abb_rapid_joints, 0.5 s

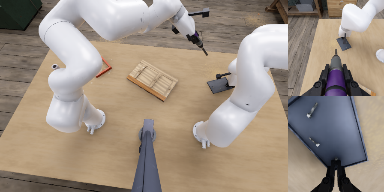R joints 45 19 -65 150 16 20 -120, 399 -520 30, -2 -20 -98, 100 -6 0, 6. L joints 85 21 -50 98 67 54 -84, 472 -184 316, 0 -73 -69, -100 0 0, 29. Camera -100 7 785, 41 5 -91, 12 -99 0
T_ROB_R: MoveAbsJ [45.0,18.6,-65.4,149.5,15.8,20.1,-120.2], vmax, fine, tool0;
T_ROB_R: g_MoveTo 5.7;
T_ROB_L: MoveAbsJ [85.5,20.6,-50.2,97.7,67.3,53.6,-84.5], vmax, fine, tool0;
T_ROB_L: g_MoveTo 29.2;

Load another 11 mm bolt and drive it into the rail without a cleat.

T_ROB_R: MoveAbsJ [46.5,18.4,-66.3,149.8,15.4,20.2,-119.4], vmax, fine, tool0;
T_ROB_R: g_MoveTo 8.0;
T_ROB_L: MoveAbsJ [85.4,20.5,-50.2,97.8,67.4,53.6,-84.6], vmax, fine, tool0;
T_ROB_L: g_MoveTo 0.0;
